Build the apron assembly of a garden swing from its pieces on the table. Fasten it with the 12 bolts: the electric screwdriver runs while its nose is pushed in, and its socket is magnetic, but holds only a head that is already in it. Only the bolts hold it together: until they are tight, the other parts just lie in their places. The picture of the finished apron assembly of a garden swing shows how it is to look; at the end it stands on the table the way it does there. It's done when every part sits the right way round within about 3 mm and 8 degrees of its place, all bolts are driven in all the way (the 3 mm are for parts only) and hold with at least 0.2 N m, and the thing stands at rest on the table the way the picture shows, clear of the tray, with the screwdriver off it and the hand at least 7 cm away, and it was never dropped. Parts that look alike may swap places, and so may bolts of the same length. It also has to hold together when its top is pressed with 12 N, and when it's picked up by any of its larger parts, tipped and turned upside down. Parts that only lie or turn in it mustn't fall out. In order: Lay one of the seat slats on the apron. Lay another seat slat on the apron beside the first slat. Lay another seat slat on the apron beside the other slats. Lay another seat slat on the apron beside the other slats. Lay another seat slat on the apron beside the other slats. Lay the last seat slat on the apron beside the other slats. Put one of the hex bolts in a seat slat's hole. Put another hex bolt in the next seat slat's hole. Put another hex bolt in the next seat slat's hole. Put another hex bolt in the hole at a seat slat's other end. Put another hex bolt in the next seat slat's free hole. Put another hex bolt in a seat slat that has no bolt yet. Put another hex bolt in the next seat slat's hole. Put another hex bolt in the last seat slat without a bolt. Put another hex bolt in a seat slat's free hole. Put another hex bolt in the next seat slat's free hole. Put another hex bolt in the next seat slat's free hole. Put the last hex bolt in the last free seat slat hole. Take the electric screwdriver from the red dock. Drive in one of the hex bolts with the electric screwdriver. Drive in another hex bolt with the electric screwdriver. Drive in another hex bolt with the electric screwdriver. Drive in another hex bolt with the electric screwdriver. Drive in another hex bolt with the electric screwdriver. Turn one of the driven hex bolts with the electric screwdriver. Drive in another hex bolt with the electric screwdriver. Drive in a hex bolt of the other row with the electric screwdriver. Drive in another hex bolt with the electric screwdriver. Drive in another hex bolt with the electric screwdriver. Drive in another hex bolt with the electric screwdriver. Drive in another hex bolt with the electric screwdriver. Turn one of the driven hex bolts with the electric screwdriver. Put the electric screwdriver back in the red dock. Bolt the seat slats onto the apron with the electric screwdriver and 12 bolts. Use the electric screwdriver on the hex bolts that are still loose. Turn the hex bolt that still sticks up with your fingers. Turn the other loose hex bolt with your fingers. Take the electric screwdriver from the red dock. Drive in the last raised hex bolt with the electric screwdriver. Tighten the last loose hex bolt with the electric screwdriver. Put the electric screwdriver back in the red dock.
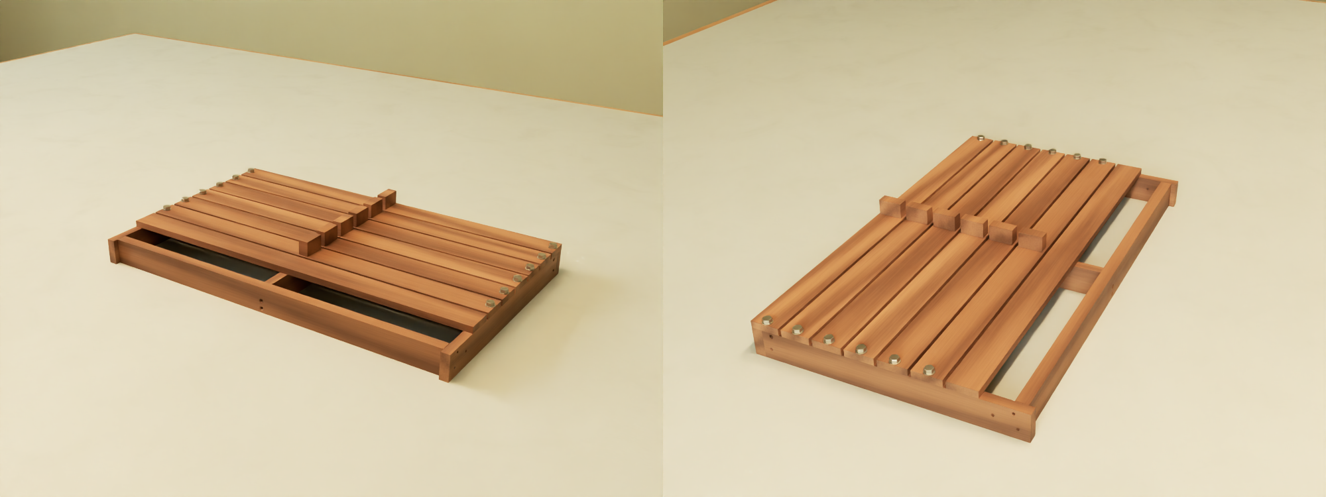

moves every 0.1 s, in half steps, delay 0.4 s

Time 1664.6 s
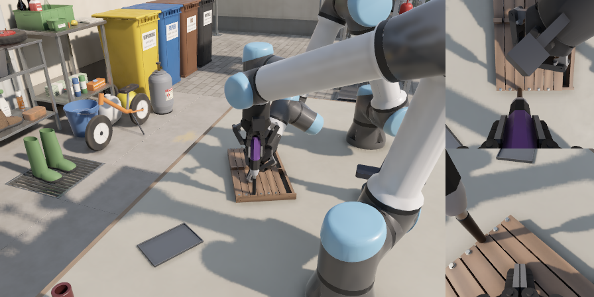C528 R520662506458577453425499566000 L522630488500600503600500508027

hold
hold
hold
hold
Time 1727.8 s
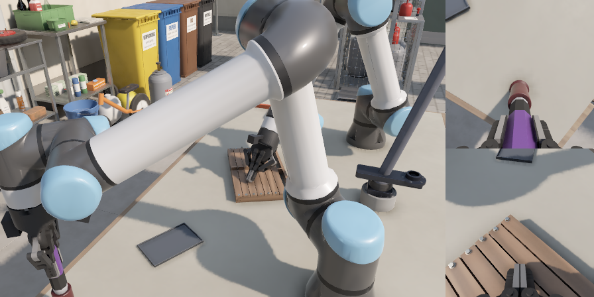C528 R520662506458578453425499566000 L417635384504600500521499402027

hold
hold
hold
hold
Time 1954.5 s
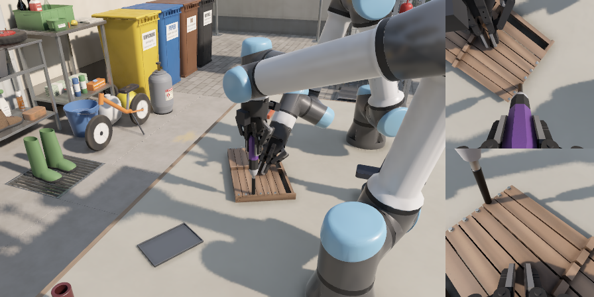C528 R530662518459578454425500566010 L521627488500600501566500425027

hold
hold
hold
hold
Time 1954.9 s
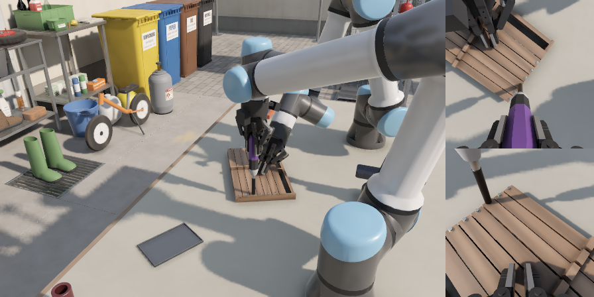C528 R530662518459578454425500566010 L521627488500600501566500425027

hold
hold
hold
hold
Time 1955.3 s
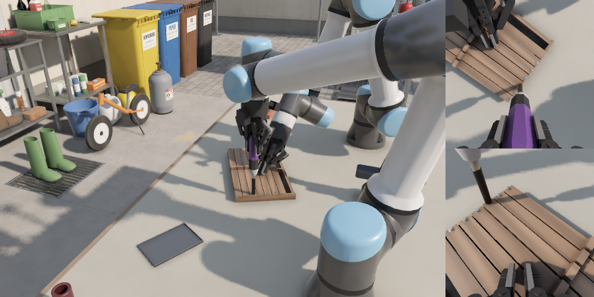C528 R530662518459578454425500566010 L521627488500600501566500425027

hold
hold
hold
hold
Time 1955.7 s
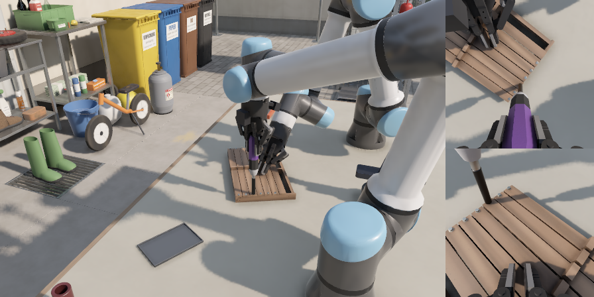C528 R530662518459578454425500566010 L521627488500600501566500425027

hold
hold
hold
hold
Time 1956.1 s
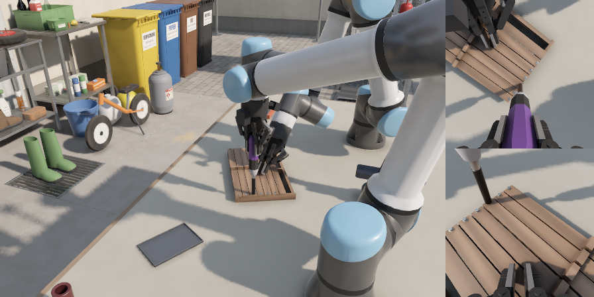C528 R530662518459578454425500566010 L521627488500600501566500425027

hold
hold
hold
hold
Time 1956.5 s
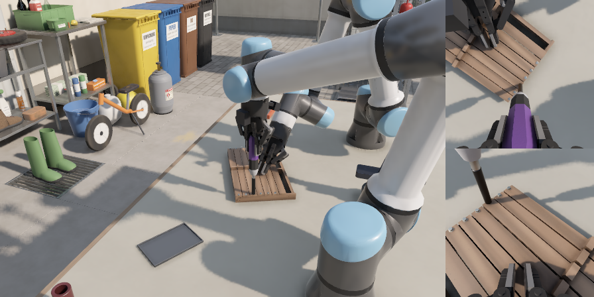C528 R530662518459578454425500566010 L521627488500600501566500425027

hold
hold
hold
hold
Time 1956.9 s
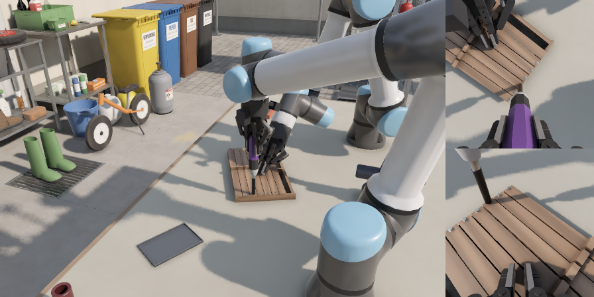C528 R530662518459578454425500566010 L521627488500600501566500425027

hold
hold
hold
hold
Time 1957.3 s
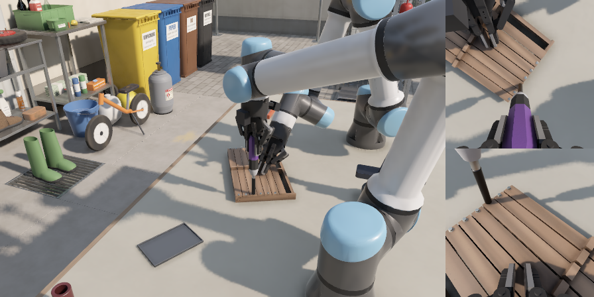C528 R530662518459578454425500566010 L521627488500600501566500425027

hold
hold
hold
hold
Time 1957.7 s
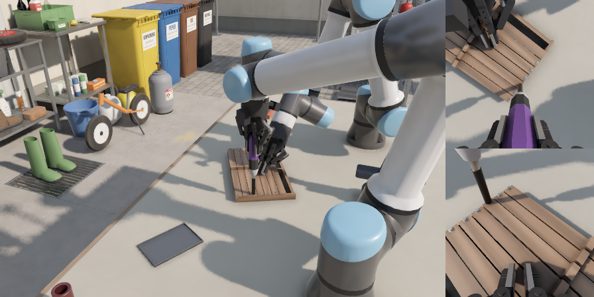C528 R530662518459578454425500566010 L521627488500600501566500425027

hold
hold
hold
hold
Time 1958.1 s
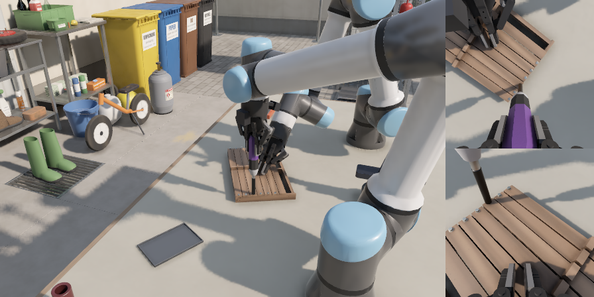C528 R530662518459578454425500566010 L521627488500600501566500425027

hold
hold
hold
hold
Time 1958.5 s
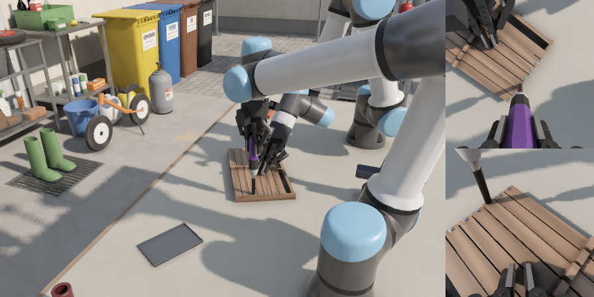C528 R530662518459578454425500566010 L521627488500600501566500425027

hold
hold
hold
hold
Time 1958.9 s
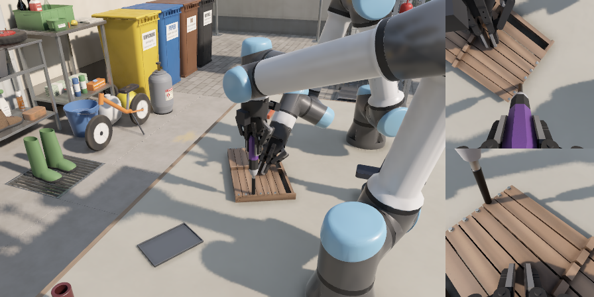C528 R530662518459578454425500566010 L521627488500600501566500425027

hold
hold
hold
hold
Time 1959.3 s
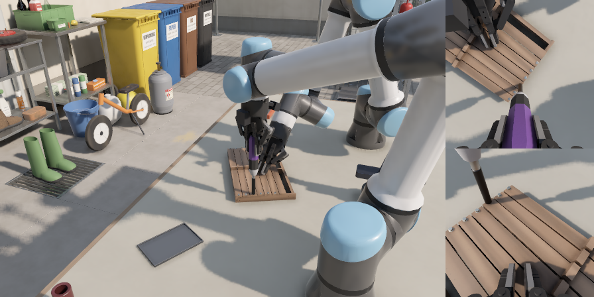C528 R530662518459578454425500566010 L521627488500600501566500425027

hold
hold
hold
hold
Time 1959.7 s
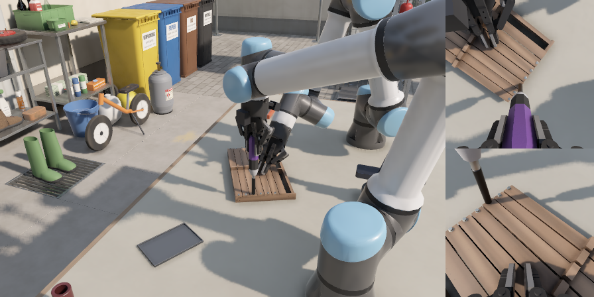C528 R530662518459578454425500566010 L521627488500600501566500425027

hold
hold
hold
hold
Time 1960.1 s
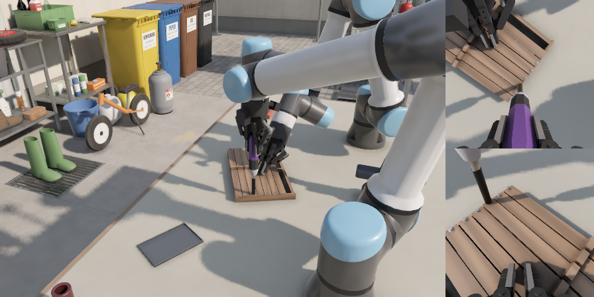C528 R530662518459578454425500566010 L521627488500600501566500425027

hold
hold
hold
hold
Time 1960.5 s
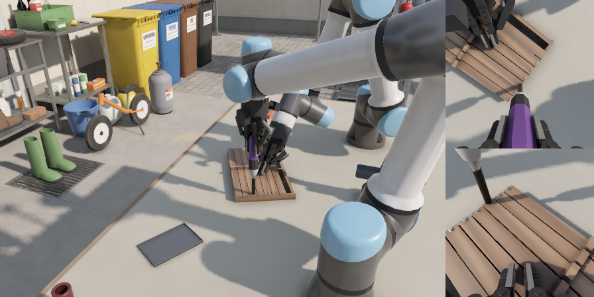C528 R530662518459578454425500566010 L521627488500600501566500425027

hold
hold
hold
hold
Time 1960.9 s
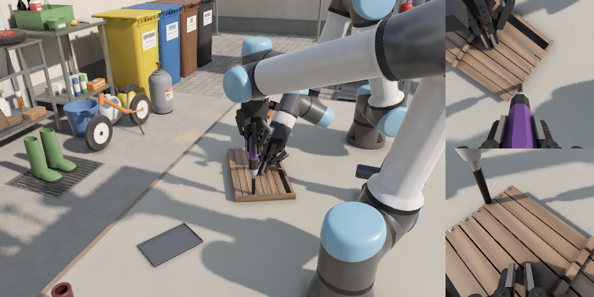C528 R530662518459578454425500566010 L521627488500600501566500425027

hold
hold
hold
hold
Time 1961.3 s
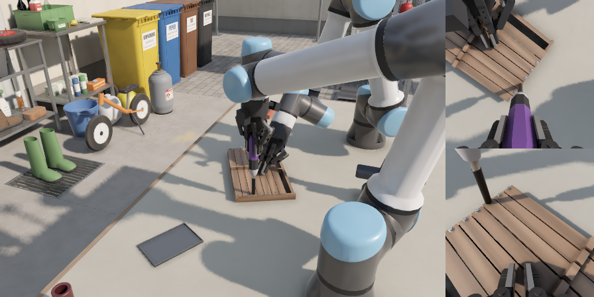C528 R530662518459578454425500566010 L521627488500600501566500425027

hold
hold
hold
hold
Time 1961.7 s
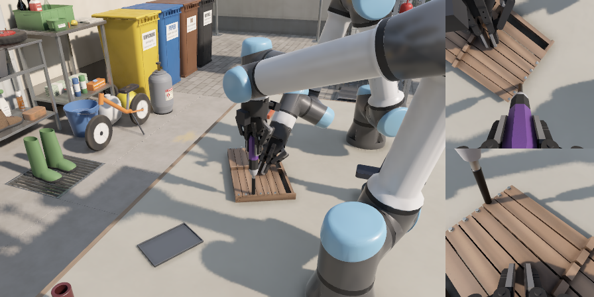C528 R530662518459578454425500566010 L521627488500600501566500425027

hold
hold
hold
hold
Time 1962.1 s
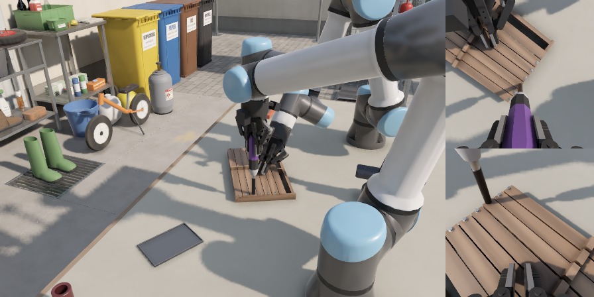C528 R530662518459578454425500566010 L521627488500600501566500425027

hold
hold
hold
hold
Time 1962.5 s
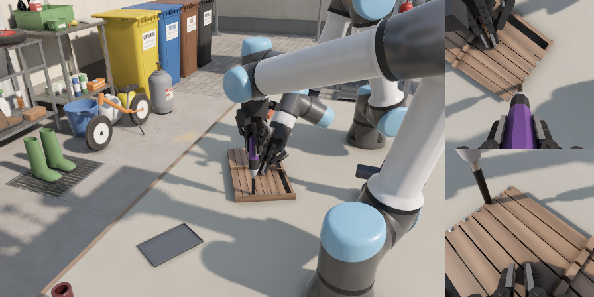C528 R530662518459578454425500566010 L521627488500600501566500425027

hold
hold
hold
hold
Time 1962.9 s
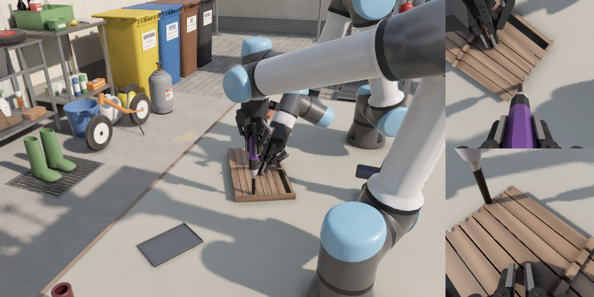C528 R530662518459578454425500566010 L521627488500600501566500425027

hold
hold
hold
R502510499
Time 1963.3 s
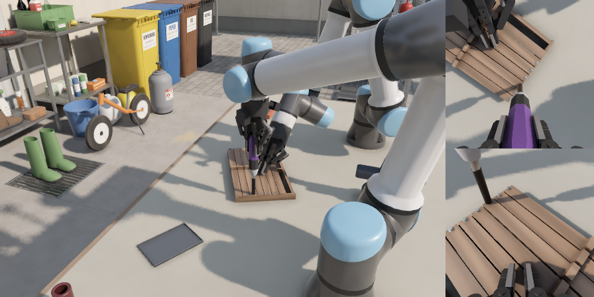C528 R530662518459578454425500566010 L521627488500600501566500425027

R503488496
R503468489500504500500
R502456474496512505500
R503464460494522506520
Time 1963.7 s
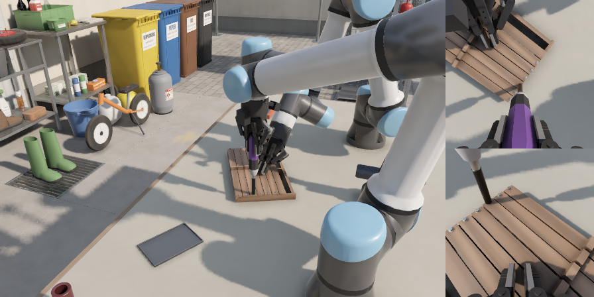C528 R530662518459578454425500566010 L521627488500600501566500425027

R505482447493528508500
R506494440491530512500
R503502439491532512500
R502508437491532512500
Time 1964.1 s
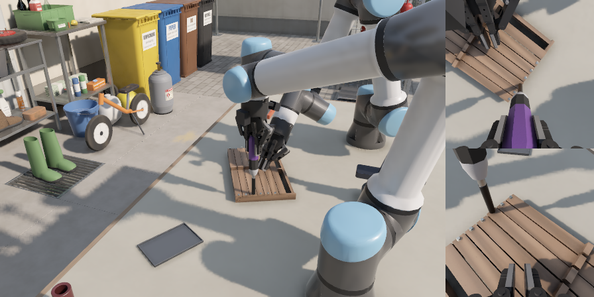C528 R531656514455577455429500571010 L521627488500600501566500425027

R502510437492530514500
R496512447495524512500
R480510463497514506500
R475508479
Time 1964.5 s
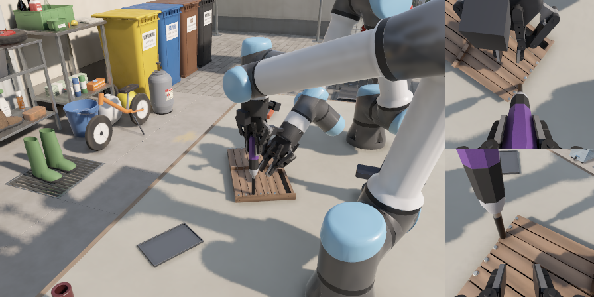C528 R532655501440571463448500585030 L521627488500600500566500425027

hold
R497502499
hold
hold
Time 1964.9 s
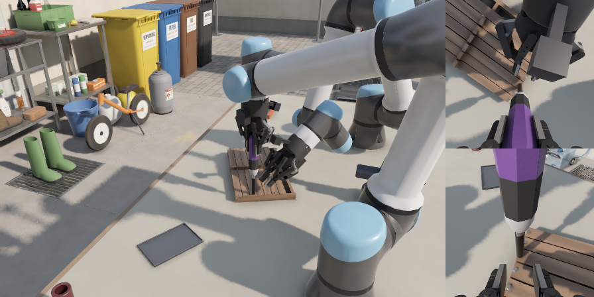C528 R529657491431566470461501592030 L521627488500600500566500425027

hold
hold
hold
hold
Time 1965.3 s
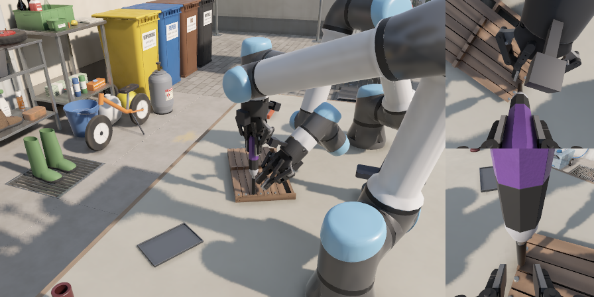C528 R528657491431566470461500592030 L521627488500600501566500425027

hold
hold
hold
hold
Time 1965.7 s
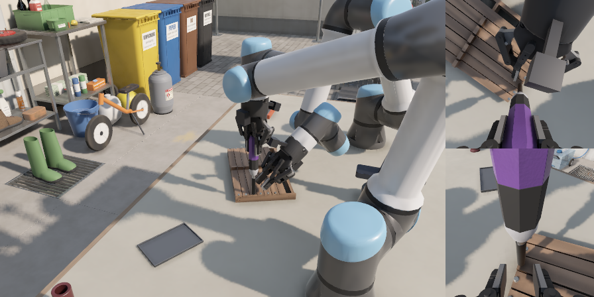C528 R528657491431566470460501592030 L521627488500600500566500425027

hold
hold
hold
hold
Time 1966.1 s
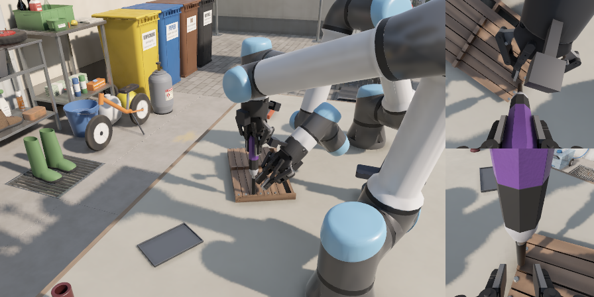C528 R528657491431566470460501592030 L521627488500600500566500425027

hold
hold
hold
hold
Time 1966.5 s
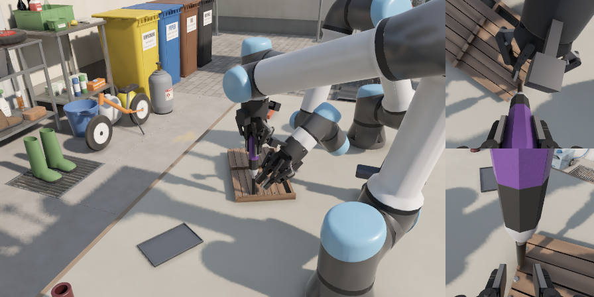C528 R528657491431566470460501592030 L521627488500600500566500425027

hold
hold
hold
hold
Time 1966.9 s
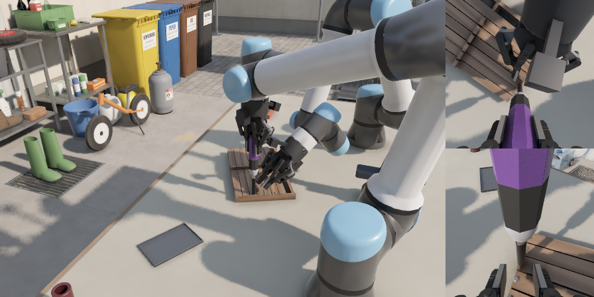C528 R528657491431566470460500592030 L521627488500600500566500425027

hold
hold
hold
hold
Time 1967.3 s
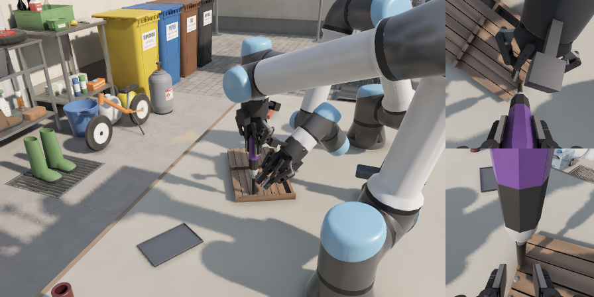C528 R528657491431566470460500592030 L521627488500600500566500425027

hold
hold
hold
hold
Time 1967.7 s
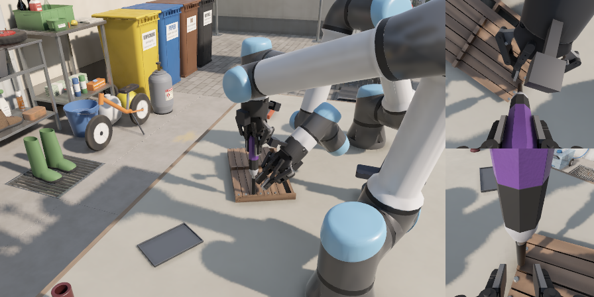C528 R528657491431566470460500592030 L521627488500600500566500425027

hold
hold
hold
hold
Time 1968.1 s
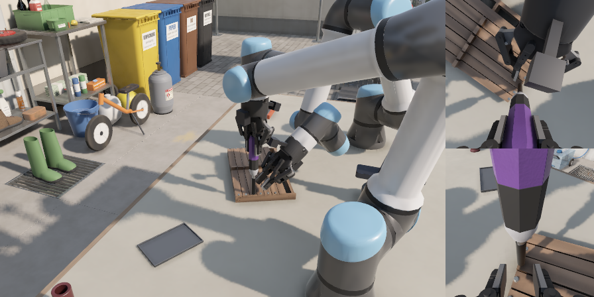C528 R528657491431566470460500592030 L521627488500600500566500425027

hold
hold
hold
hold
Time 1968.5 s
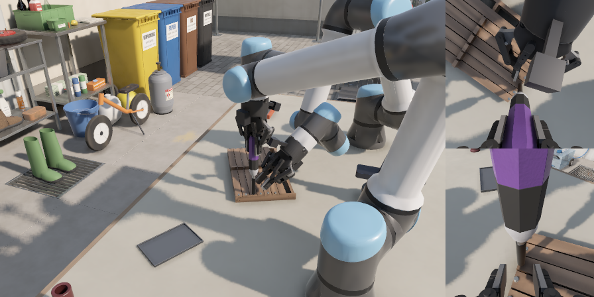C528 R528657491431566470460500592030 L521627488500600500566500425027

hold
hold
hold
hold
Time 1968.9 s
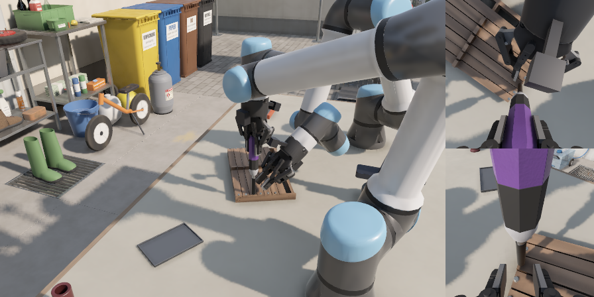C528 R528657491431566470460500592030 L521627488500600500566500425027

hold
hold
hold
hold
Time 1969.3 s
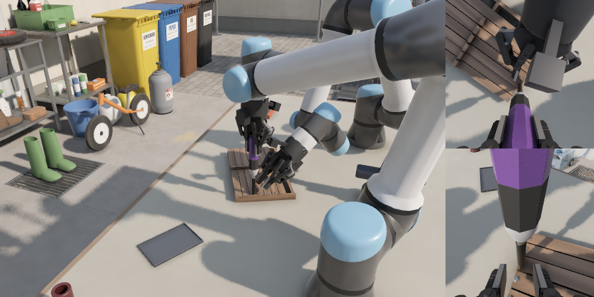C528 R528657491431566470460500592030 L521627488500600500566500425027

hold
hold
hold
hold
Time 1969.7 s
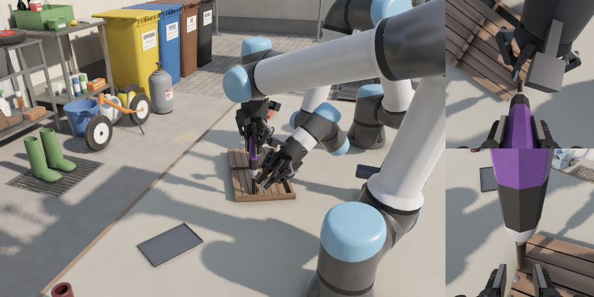C528 R528657491431566470460500592030 L521627488500600500566500425027

hold
hold
hold
hold
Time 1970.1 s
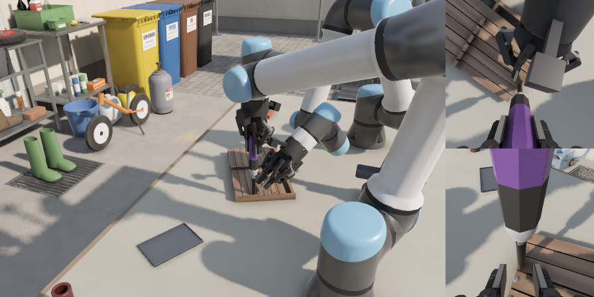C528 R528657491431566470460500592030 L521627488500600500566500425027

hold
hold
hold
hold
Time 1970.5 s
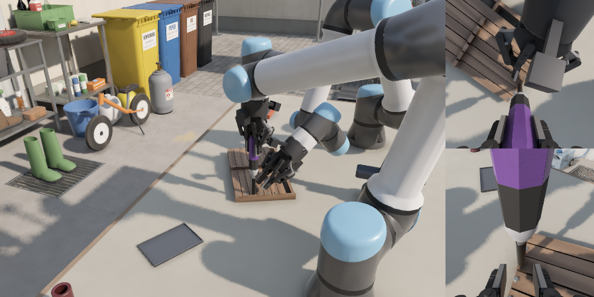C528 R528657491431566470460501592030 L521627488500600500566500425027

hold
hold
R495500498500500500488
R483500493501500502500
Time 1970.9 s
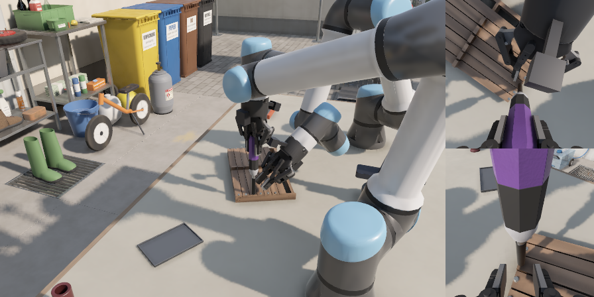C528 R528657491431566470460500592030 L521627488500600500566500425027

R475502491
R475504491499500503500
R477502492499500503500
R485500494
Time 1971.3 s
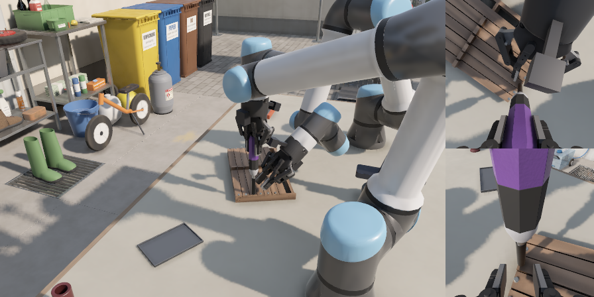C528 R527657490431566470460500592018 L521627488500600500566500425027

R491500496
hold
hold
R500500500
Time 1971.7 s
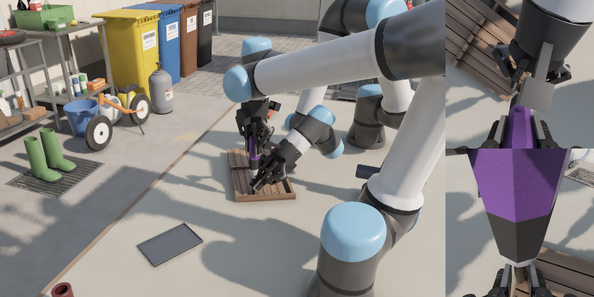C528 R522658488430565470461500592018 L521627488500600500566500425027

hold
hold
hold
hold
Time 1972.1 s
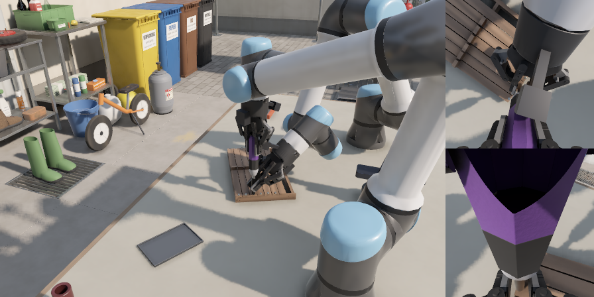C528 R521658488430564470461500592018 L521627488500600500566500425027

hold
hold
hold
hold
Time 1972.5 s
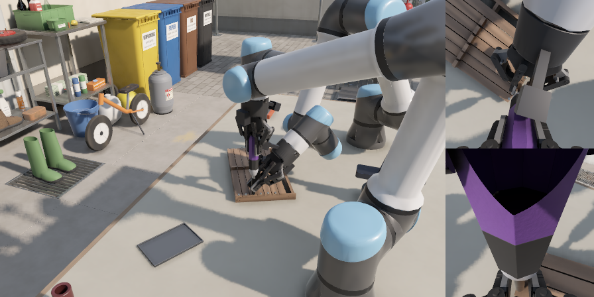C528 R521658488430564470460500592018 L521627488500600500566500425027

hold
hold
hold
hold
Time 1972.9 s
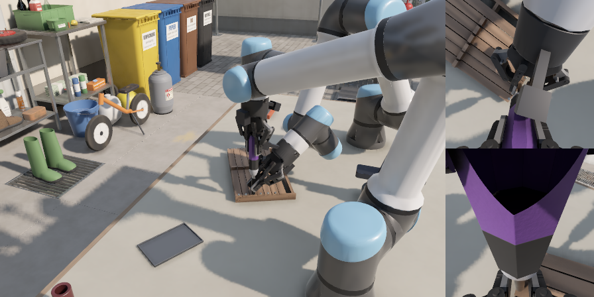C528 R521658488430564470460500592018 L521627488500600500566500425027

hold
hold
hold
hold
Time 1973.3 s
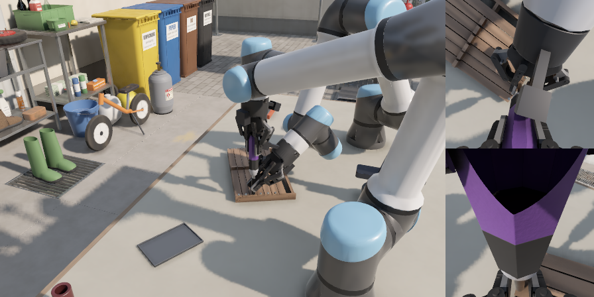C528 R521658488430564470460500592018 L521627488500600500566500425027

hold
hold
hold
hold
